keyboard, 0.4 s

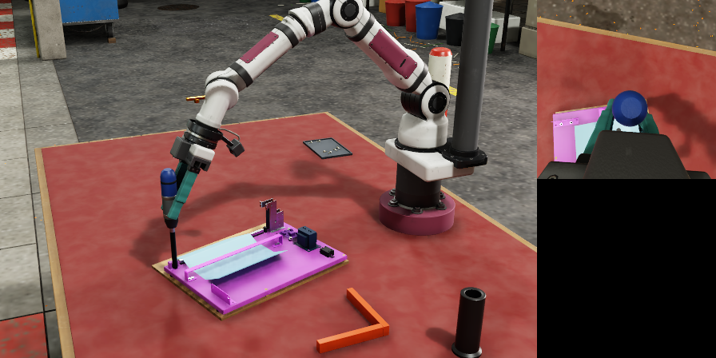R -194 545 1168, -42 88 -20, -43 0 90, 29. Camera 1456, -1 38 92, 100 2 0

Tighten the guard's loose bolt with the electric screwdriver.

> f2 x29
